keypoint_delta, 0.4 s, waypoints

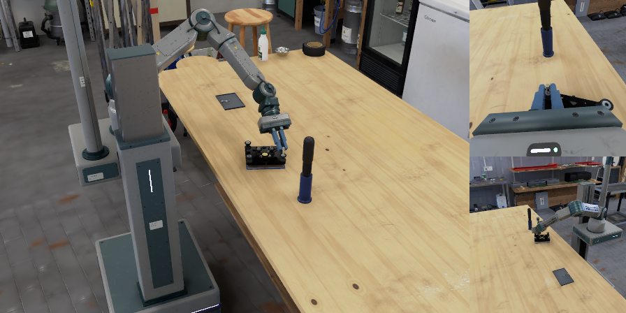R 158 924 1509, 26 58 -77, -95 0 -32, 11. Base. Camera 1006, -1 54 84, 100 1 0

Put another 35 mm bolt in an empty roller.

R499504502490501496510501503 B500500500
